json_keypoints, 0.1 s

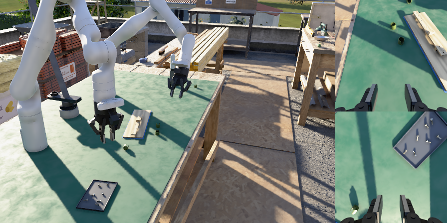R 459 -390 163, 0 0 -100, -63 -77 0, 26. L 548 205 123, -2 -64 -77, -100 4 0, 41. Camera 958 -1223 702, -28 86 -42, 95 31 1
{"right": {"points": [458.4, -390.1, 283.4, 473.2, -372.3, 163.4, 444.0, -407.9, 163.4]}, "left": {"points": [550.6, 281.7, 214.9, 517.4, 206.0, 122.8, 578.0, 203.4, 123.0]}}

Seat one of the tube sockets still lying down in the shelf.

{"right": {"points": [458.5, -389.9, 283.5, 473.3, -372.3, 163.5, 444.1, -407.9, 163.5]}, "left": {"points": [544.3, 326.7, 220.5, 516.8, 256.2, 122.6, 577.4, 258.9, 122.4]}}
